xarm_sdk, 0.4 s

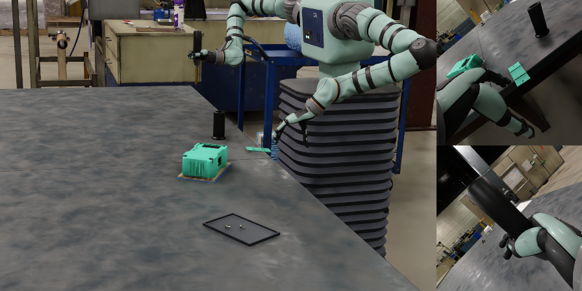R 490 -251 228, 70 71 3, 72 -70 -3, 0, tips 12 50 97, 18 38 102, 3 26 98. L 291 331 41, 4 -21 -98, -100 1 -4, 81, tips 13 10 103, 20 -85 106, 6 -89 105. Base. Camera 1021 2146 566, -25 -93 -27, -97 25 3
right.set_servo_cartesian([490.0, -251.1, 228.0, -42.5, -87.4, -91.8])
right.set_gripper_position(0)
right.move_thumb(12.2, 49.5, 96.7)
right.move_index(18.4, 38.0, 102.4)
right.move_middle(3.3, 26.3, 98.2)
left.set_servo_cartesian([291.4, 331.4, 41.4, -177.6, -12.2, -91.4])
left.set_gripper_position(850)
left.move_thumb(12.7, 10.2, 103.1)
left.move_index(19.6, -85.4, 105.5)
left.move_middle(5.7, -89.5, 105.1)
base.move(0.0, 0.0, 0.0)

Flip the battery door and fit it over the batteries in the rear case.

right.set_servo_cartesian([491.5, -251.1, 227.4, -49.4, -87.6, -85.0])
right.move_thumb(14.3, 61.7, 89.6)
right.move_index(14.4, 24.0, 93.4)
right.move_middle(2.3, 23.6, 96.4)
left.set_servo_cartesian([292.5, 331.6, 40.9, -177.8, -12.2, -91.3])
left.move_thumb(12.6, 9.4, 103.7)
left.move_index(20.0, -88.8, 104.0)
left.move_middle(5.1, -89.1, 105.3)
base.move(-91.1, -0.6, -0.3)
